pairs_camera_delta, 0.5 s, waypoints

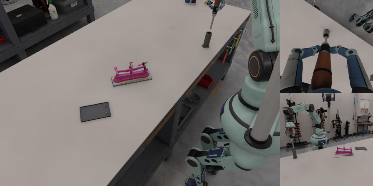R 452 -509 1253, 2 67 74, -61 60 -53, 22, tips 0 -24 144, 14 8 142, -15 8 142. Base. Camera 836, -1 -69 -73

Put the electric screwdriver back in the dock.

position x=-1 y=+7 z=+10 grip=-14 thumb thumb_x=-2 thumb_y=+27 thumb_z=-14 index index_x=-17 index_y=-13 index_z=-12 middle middle_x=+26 middle_y=-20 middle_z=-24 | base forward=+0 left=+0 turn_left=+0.0
